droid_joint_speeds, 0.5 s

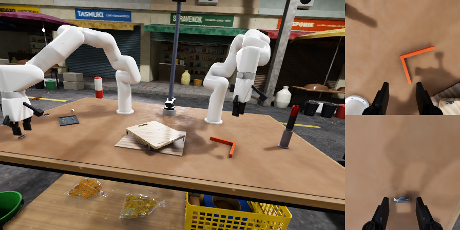R joints -14 36 -18 100 15 46 -137, 568 -619 46, 0 0 -100, 99 14 0, 46. L joints 45 -34 -49 144 -29 64 68, 401 382 190, 0 0 -100, 79 -61 0, 46. Camera 1171 141 391, -94 -9 -32, -12 99 7

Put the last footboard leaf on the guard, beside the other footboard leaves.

[-0.02, 0.07, 0.03, 0.00, 0.02, -0.07, 0.00, 0.48, 0.00, 0.00, 0.00, 0.00, 0.00, 0.00, 0.00, 0.48]
